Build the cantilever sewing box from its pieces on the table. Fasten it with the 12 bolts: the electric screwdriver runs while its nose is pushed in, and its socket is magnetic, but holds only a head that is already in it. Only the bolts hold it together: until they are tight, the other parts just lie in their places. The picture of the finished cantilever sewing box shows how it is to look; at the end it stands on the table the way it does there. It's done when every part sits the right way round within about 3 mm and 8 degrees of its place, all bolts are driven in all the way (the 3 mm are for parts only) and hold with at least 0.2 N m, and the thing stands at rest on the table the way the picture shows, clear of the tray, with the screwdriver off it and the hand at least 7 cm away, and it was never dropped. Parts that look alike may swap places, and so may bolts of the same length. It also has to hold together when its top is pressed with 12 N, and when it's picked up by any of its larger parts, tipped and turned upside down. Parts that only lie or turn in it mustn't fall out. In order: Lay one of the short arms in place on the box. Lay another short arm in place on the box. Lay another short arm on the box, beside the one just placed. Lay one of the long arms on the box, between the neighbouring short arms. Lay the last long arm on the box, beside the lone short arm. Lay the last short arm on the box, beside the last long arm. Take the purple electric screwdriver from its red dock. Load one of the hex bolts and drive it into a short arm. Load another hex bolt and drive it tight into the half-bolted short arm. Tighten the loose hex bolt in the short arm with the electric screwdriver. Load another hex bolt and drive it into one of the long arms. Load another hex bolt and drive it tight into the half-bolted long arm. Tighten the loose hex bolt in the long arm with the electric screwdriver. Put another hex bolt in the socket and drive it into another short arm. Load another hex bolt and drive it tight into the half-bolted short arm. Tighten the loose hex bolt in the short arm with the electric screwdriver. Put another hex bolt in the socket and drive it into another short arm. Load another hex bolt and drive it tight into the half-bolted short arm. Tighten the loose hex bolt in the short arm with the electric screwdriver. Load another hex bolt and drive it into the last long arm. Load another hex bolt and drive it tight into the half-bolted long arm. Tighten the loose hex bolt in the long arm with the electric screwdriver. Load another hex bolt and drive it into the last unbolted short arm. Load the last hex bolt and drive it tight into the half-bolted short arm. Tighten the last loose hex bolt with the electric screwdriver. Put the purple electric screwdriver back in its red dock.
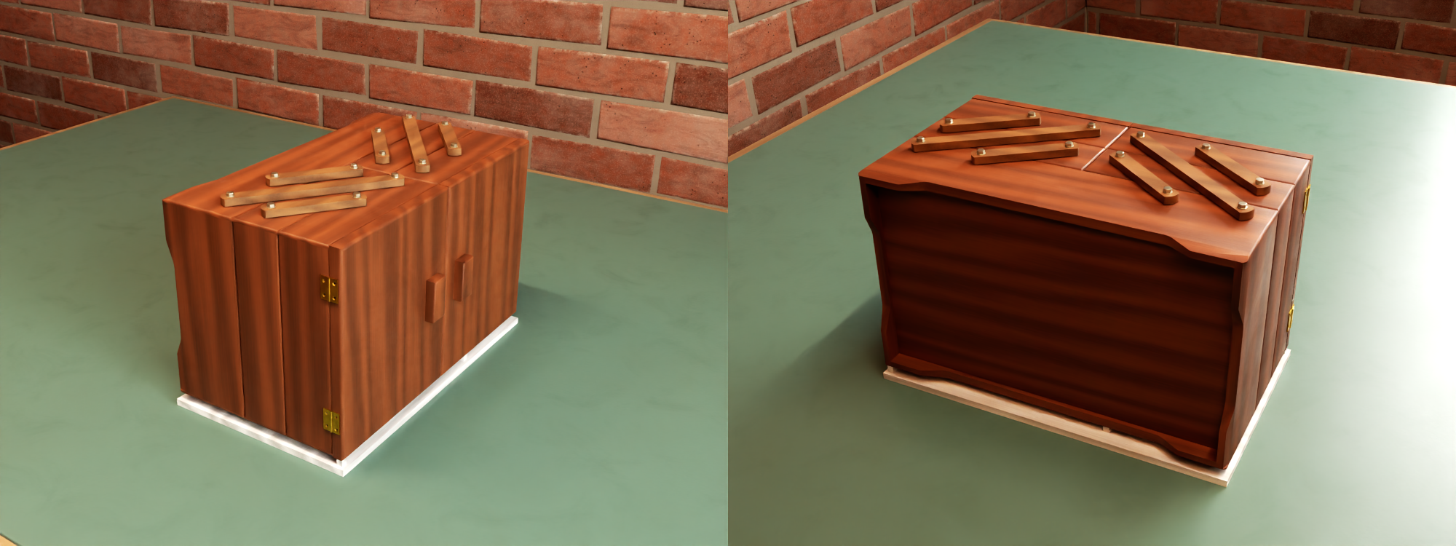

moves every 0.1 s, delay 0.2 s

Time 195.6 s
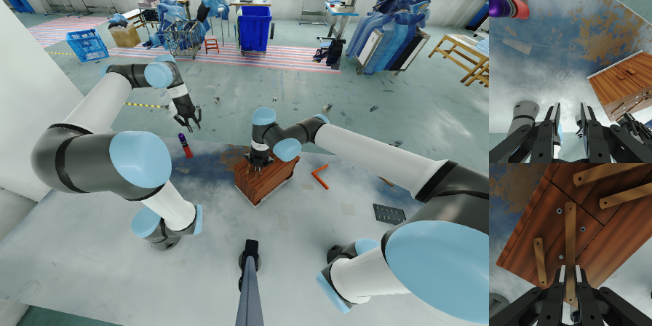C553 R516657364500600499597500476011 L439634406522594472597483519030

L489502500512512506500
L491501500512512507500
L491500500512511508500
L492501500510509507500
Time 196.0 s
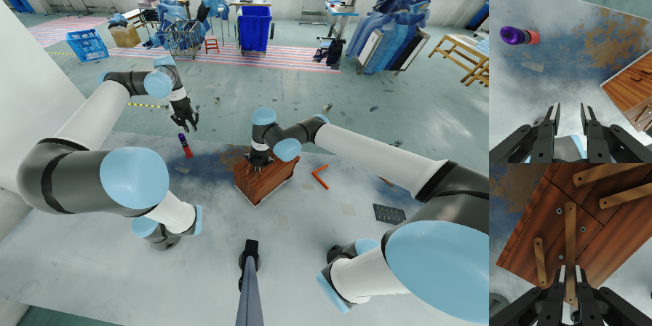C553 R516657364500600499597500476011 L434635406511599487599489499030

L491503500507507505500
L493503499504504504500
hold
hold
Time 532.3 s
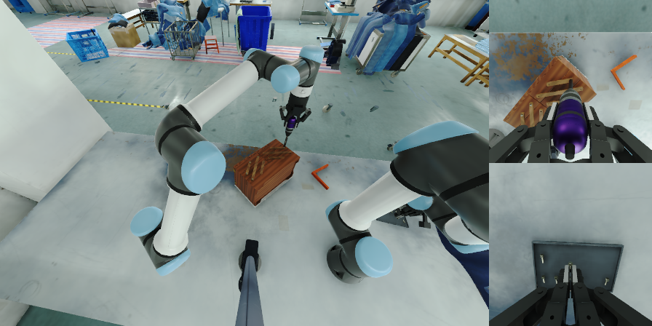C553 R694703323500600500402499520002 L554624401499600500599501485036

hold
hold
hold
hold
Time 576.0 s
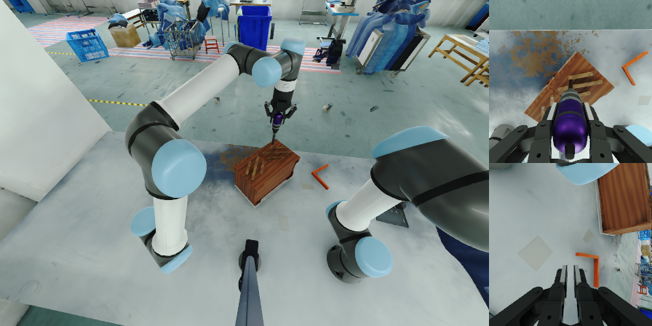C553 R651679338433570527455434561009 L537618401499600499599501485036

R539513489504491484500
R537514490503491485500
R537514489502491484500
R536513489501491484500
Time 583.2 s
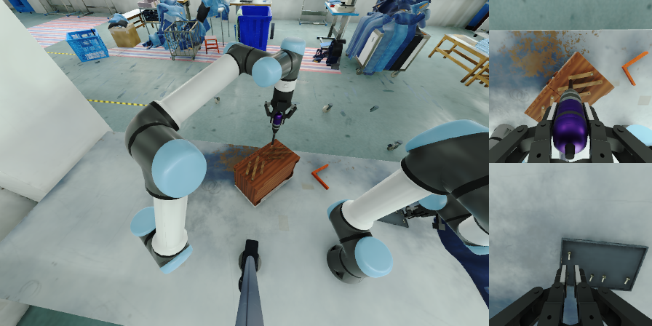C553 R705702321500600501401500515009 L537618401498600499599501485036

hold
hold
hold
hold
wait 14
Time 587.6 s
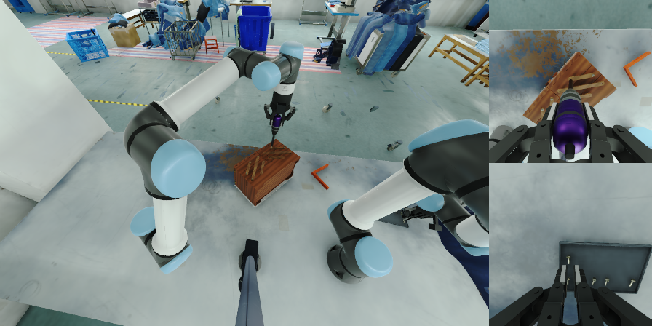C553 R705705321500600501402499521009 L537622401499600499599501485036

hold
R500500500
hold
hold
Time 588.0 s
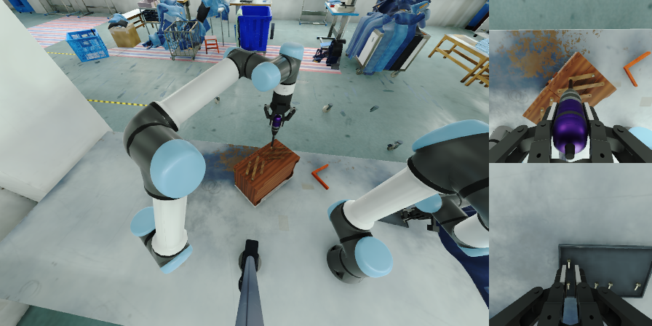C553 R705707320499600501403499523009 L537622401499600499599501485036

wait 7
R500501500 L500500500
R501502500 L500501501
R501503500 L500501501
R500503500
R500503500 L500500500
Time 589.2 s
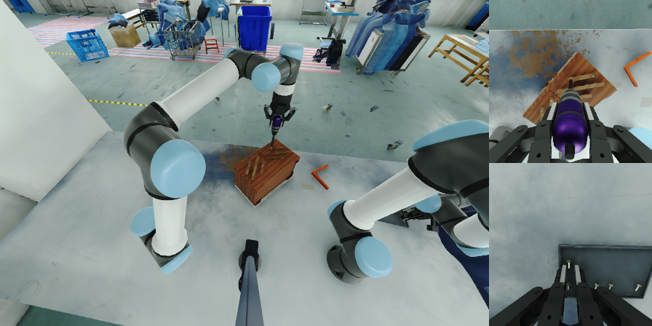C553 R705707321500600501403499523009 L537622401498600499599501485036

R499503500 L500501500
R498503500
R497503501
R497504501 L500499500
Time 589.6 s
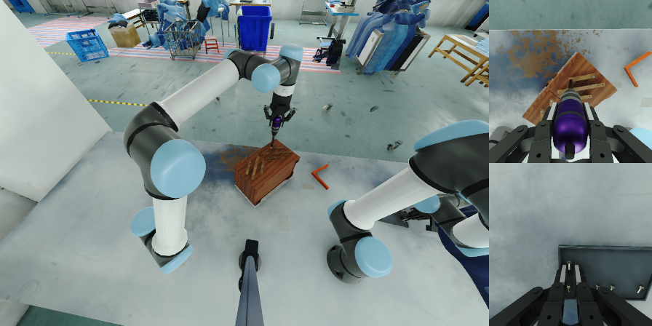C553 R705708321500600501403500523010 L537623401498600499599501485036

hold
hold
hold
hold
hold
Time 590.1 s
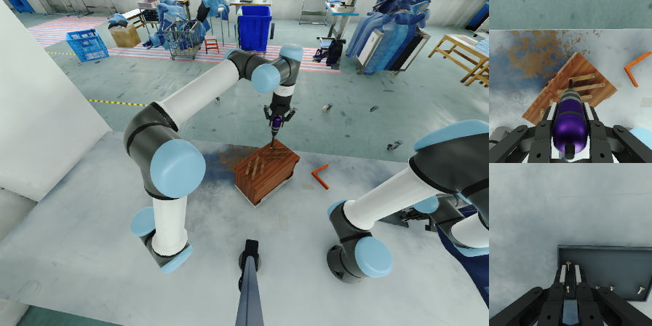C553 R705709321500600501403500523010 L537623401499600499599501485036

hold
hold
hold
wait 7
R498501500 L500500500
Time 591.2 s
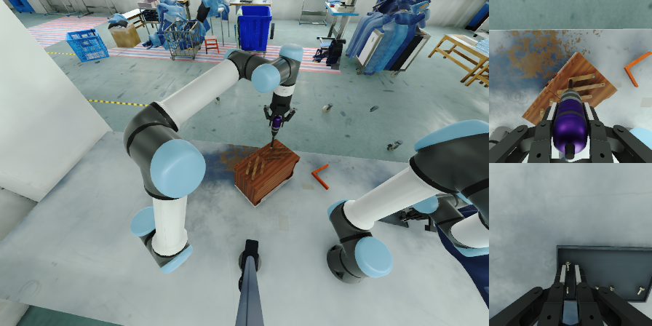C553 R705709321500600501403500523010 L537623401499600499599501485036

hold
R498501500 L500501500
L499501499
L499501499
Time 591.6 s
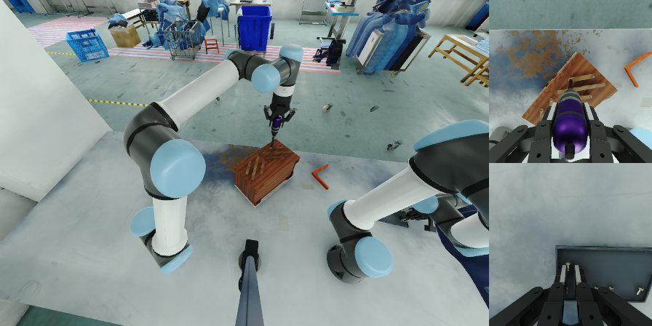C553 R705709321500600501403500523009 L537623401498600499599501485036

L500500500
L500500501500500500500
hold
L500500500
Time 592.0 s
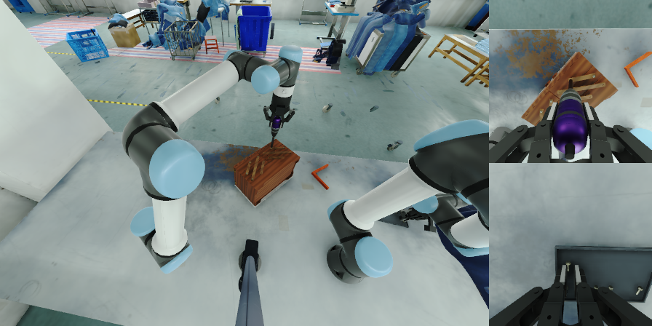C553 R704709321500600501403500523009 L537624401499600499599501485036

hold
hold
hold
hold
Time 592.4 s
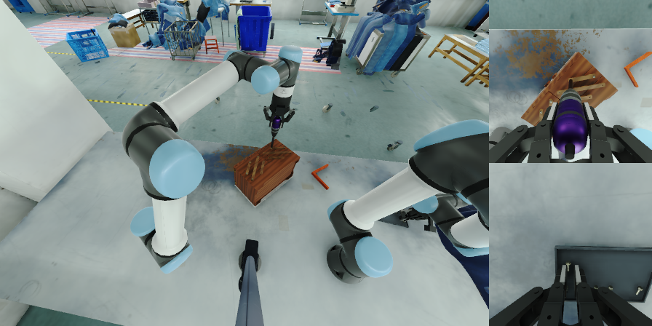C553 R704709321500600501403500523009 L537624401499600499599501485036

hold
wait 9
R500501500500500500503
R500501500500500500503 L500502500
R500501500500500500495 L500504500
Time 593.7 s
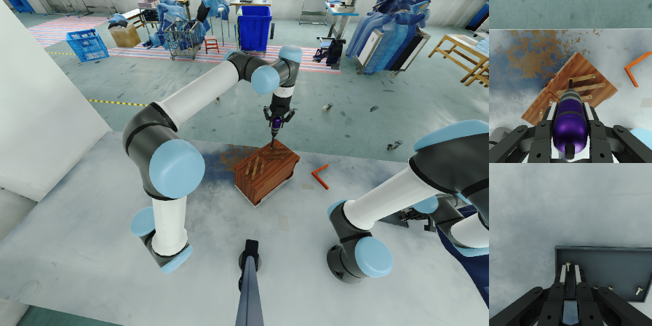C553 R704709321500600501403500523009 L537624401499600499599501485036

R500498500500500500494 L501505500
R500500500 L501505500
L500505500
L500505500
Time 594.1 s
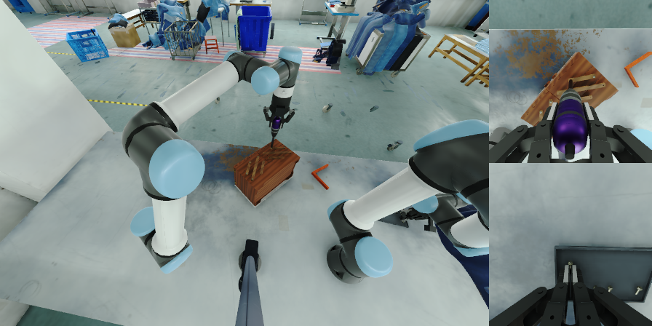C553 R704709321500600501403500523002 L537625401499600499599501485036

hold
hold
R500495500
R500489500 L500505500
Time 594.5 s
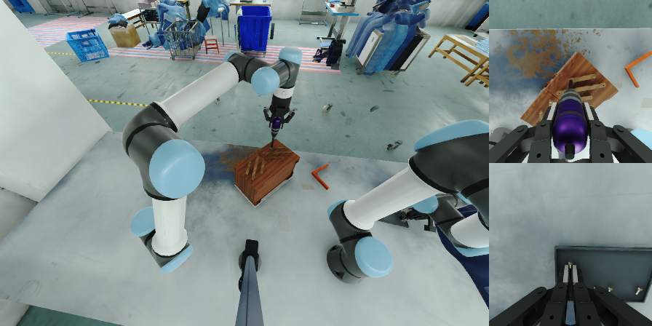C553 R704709321500600501403499522003 L537625401499600499599501485036

R500485500
R500484501
R500490501
hold
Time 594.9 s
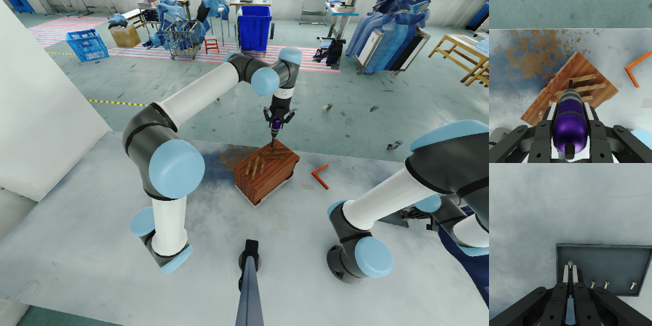C553 R704705321500600501403500523003 L537625401499600499599501485036

hold
hold
hold
hold
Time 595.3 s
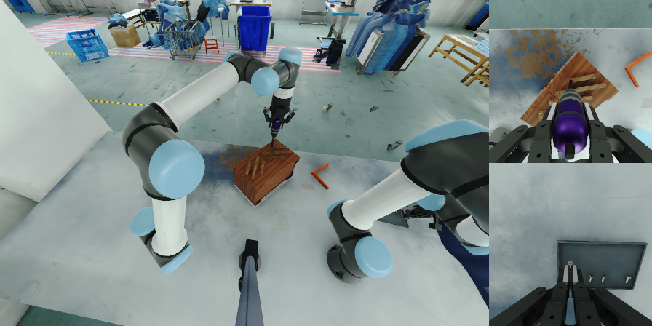C553 R704702321500600501403500523003 L537625401499600499599501485036

hold
hold
hold
L500505500
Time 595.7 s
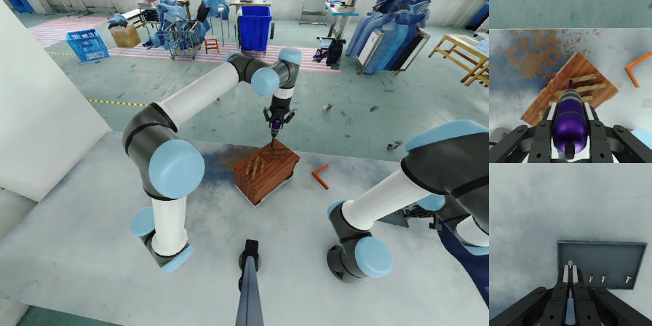C553 R704702321500600501403500523003 L537625401499600499599501485036

hold
hold
hold
hold
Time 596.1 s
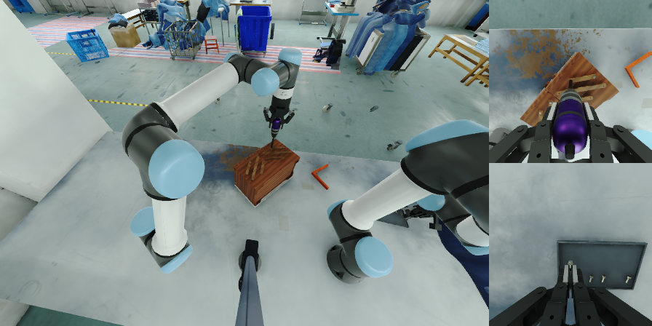C553 R704702321500600501403500522003 L537626401499600499599501485036

hold
L501505500
hold
hold
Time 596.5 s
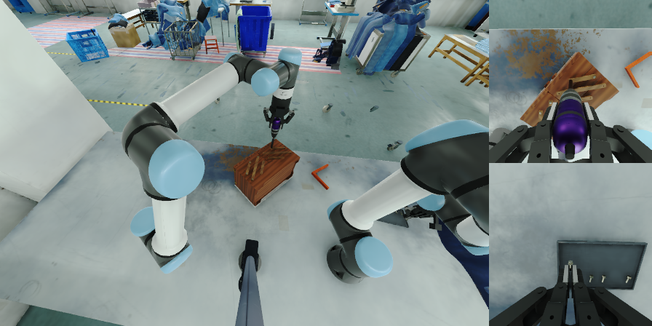C553 R704702321500600501403500523003 L537626401499600499599501485036

hold
hold
L500505500
hold
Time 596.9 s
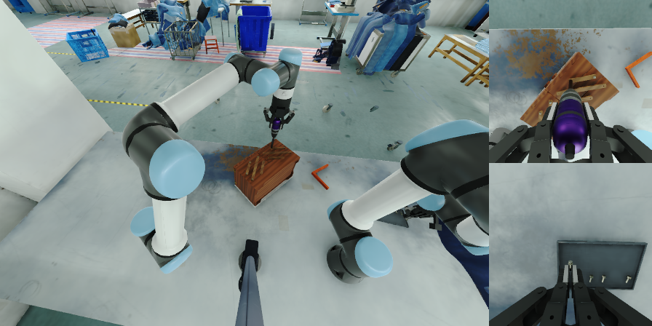C553 R704702321500600501403500523003 L537626401499600499599501485036

hold
hold
hold
hold
